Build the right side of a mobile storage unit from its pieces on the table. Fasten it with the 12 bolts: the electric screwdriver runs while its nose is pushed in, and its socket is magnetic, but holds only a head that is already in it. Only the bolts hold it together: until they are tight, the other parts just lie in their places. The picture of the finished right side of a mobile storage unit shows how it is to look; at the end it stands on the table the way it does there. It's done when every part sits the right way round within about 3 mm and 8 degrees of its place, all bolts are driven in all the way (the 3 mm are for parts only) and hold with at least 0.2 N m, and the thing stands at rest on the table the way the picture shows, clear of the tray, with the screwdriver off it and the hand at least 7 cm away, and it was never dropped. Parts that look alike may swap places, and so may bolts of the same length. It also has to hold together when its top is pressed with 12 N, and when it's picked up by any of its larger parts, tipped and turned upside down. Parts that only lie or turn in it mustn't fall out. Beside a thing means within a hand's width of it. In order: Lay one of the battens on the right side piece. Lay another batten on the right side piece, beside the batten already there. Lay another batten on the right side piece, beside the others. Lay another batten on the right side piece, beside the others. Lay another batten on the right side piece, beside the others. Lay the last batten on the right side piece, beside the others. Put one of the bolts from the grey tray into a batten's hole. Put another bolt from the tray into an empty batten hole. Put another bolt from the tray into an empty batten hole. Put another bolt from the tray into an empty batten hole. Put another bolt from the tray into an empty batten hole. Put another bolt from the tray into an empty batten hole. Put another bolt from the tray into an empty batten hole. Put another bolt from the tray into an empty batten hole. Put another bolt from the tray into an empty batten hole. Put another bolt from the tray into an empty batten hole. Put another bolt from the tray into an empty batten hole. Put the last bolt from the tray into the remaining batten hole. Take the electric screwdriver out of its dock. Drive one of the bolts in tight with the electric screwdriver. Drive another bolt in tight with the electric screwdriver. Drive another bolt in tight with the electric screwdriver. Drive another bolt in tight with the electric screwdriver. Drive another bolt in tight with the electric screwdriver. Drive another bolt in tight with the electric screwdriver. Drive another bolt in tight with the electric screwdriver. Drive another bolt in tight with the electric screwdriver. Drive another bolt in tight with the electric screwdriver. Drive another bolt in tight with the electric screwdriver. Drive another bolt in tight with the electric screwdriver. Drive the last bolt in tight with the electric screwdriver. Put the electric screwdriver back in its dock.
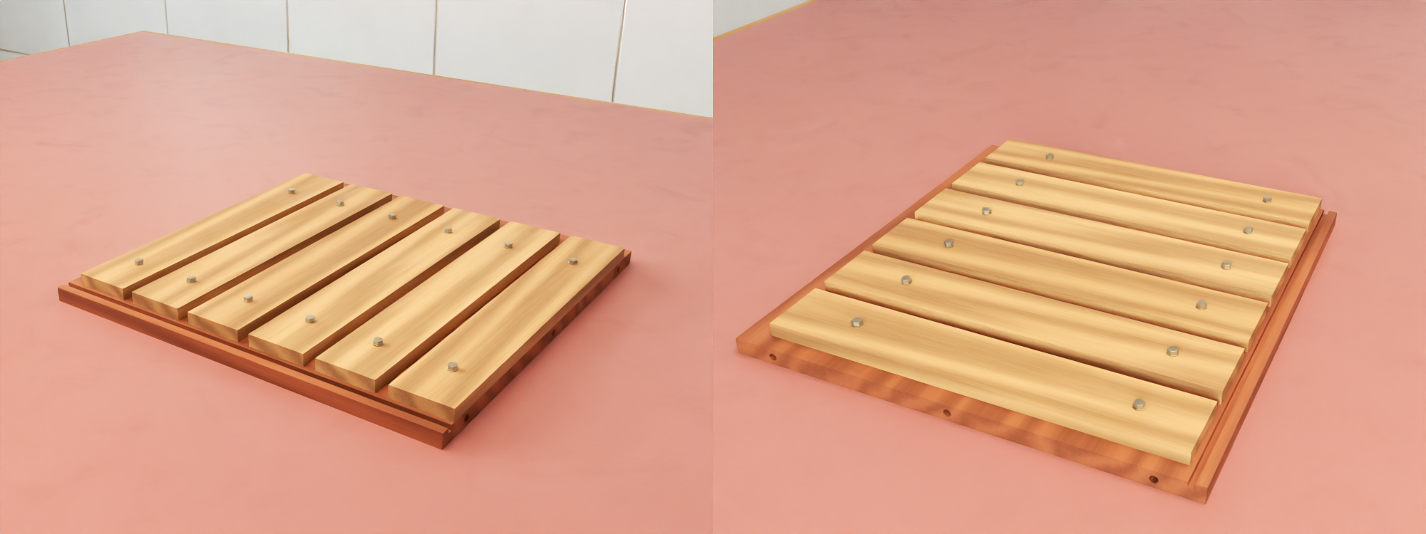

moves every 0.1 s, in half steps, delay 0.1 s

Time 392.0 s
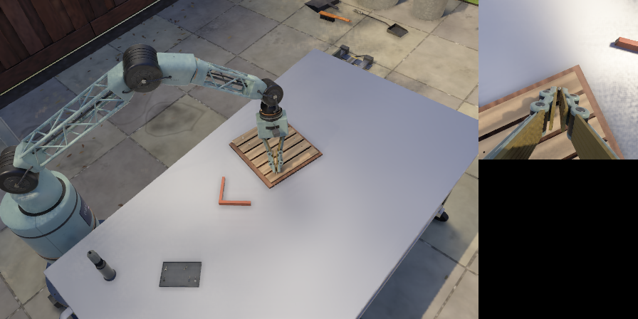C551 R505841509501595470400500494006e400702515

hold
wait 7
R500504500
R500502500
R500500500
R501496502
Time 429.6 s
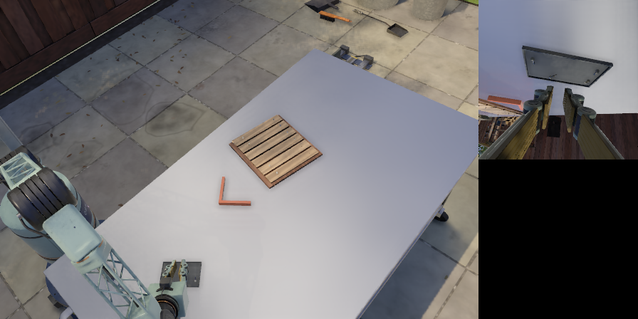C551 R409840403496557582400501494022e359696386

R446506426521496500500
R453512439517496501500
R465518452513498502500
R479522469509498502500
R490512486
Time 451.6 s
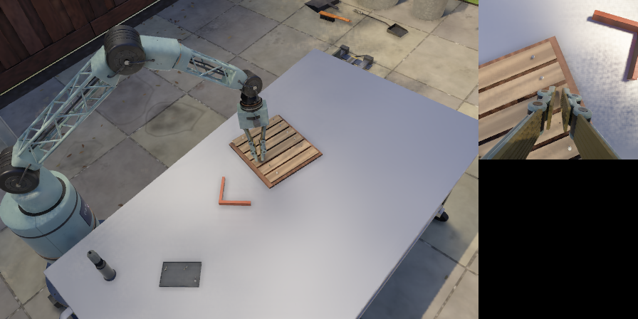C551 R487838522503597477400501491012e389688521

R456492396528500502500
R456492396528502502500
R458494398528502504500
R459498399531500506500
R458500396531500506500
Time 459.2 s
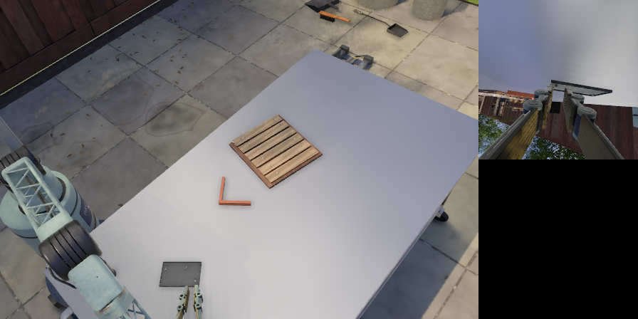C551 R423844383493542591400502492022e366729371

R498502538500506500500
R500502537498508501500
R500502535498508501500
R499504532500506500500
R498504523500504500500
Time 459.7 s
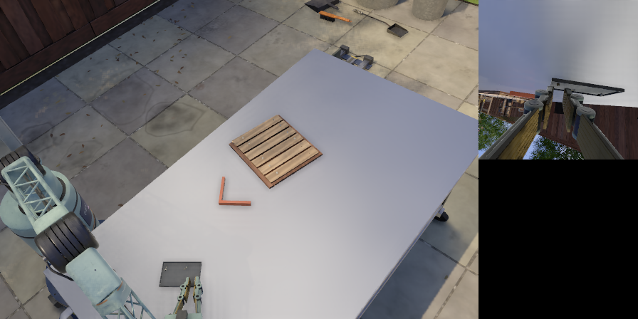C551 R423845392498541591400502498012e366723374

R500506515
R502506508
R502506501
R500502500
R498500499
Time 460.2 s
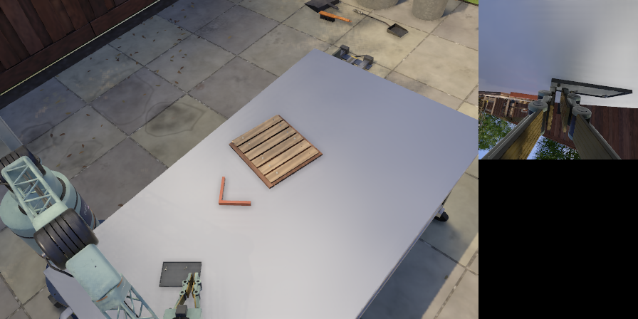C551 R423847395500541591400502499010e366721375

hold
R498500499
R498500501
hold
hold
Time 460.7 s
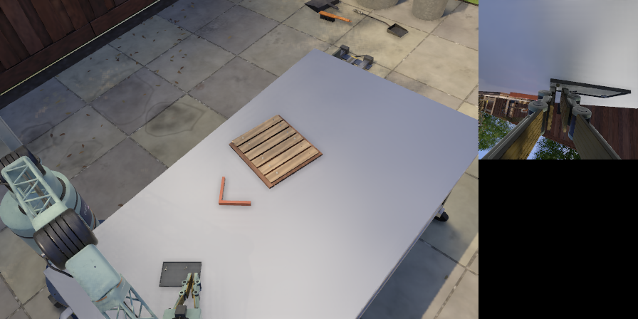C551 R423847395500541591400502499010e366721375

hold
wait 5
R499502498
hold
R499504498
R499506498
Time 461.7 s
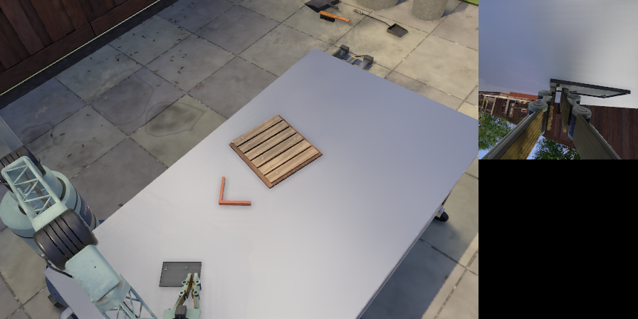C551 R423847395500541591400502499010e366721375

hold
R500506500
hold
hold
R500502500500500500490
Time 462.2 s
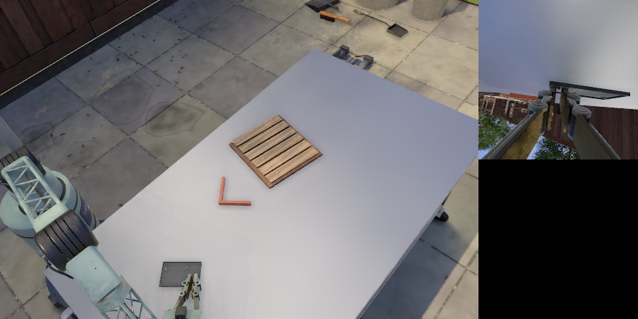C551 R423848395500541591400502499010e366722375

hold
hold
hold
hold
hold
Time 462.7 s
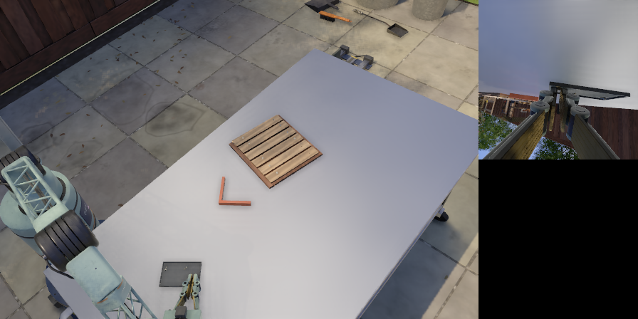C551 R423848395500541591400502499005e366722375

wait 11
R503486503498500501500
R506464507496500499500
R521450523491498498500
R543454548486496496500
R561472574482492495500
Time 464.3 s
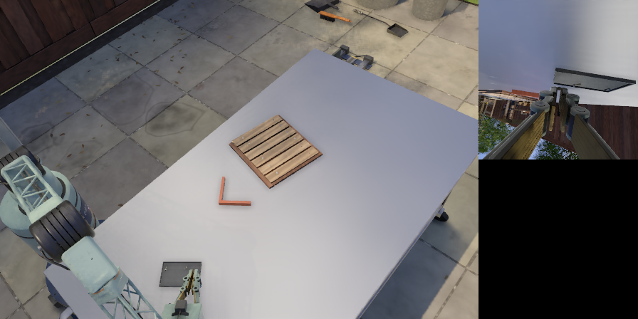C551 R425841397501545589400503499005e365716378

R567488589480490495500
R570496590479492493500
R573496587477494492500
R572494585474494491500
R570494590474494491500
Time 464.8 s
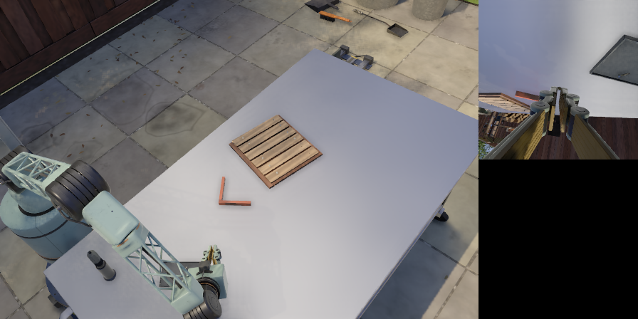C551 R444838419496560580401506490005e376703399

R568494593473494491500
R570490592473492491500
R571492590472492489500
R575496587472492489500
R573498587472492489500
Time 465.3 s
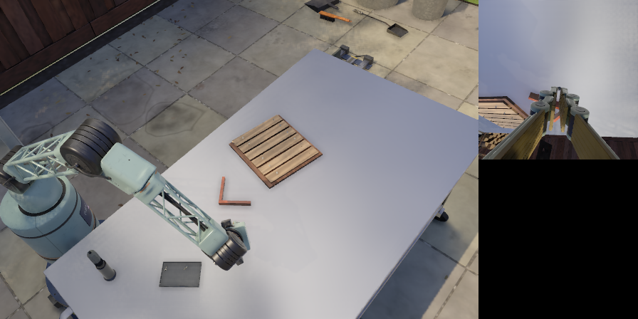C551 R462837442494577564403509479005e383692424

R570496586472492489500
R568496586469492488500
R571498588469492488500
R573498589469492488500
R576500591469490488500
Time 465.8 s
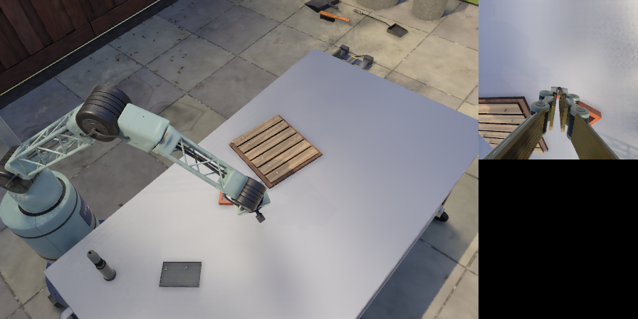C551 R481836464496591542406510469005e389686450

R574500591471490487500
R571502590472490489500
R570502590472492489500
R570500592471492487500
R573500594471490487500
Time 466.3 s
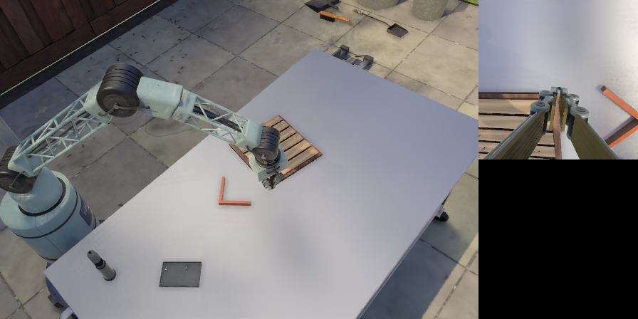C551 R500835487500598519410508458005e395689475

R570500592471490487500
R572502592472492489500
R571504590474492489500
R573508587474490489500
R572508583476490488500
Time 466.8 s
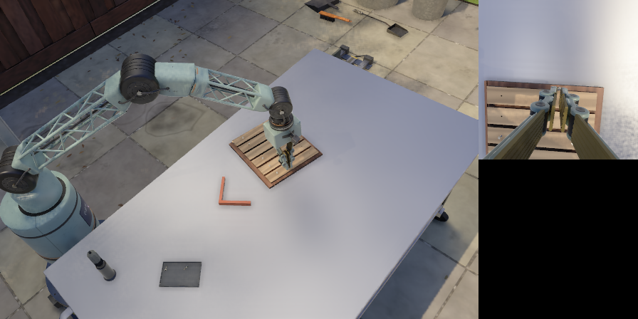C551 R519835510506600496414503449005e402700500

R568506578478492488500
R563508574480494489500
R554510566483494490500
R547510555485494492500
R536516540488496495500
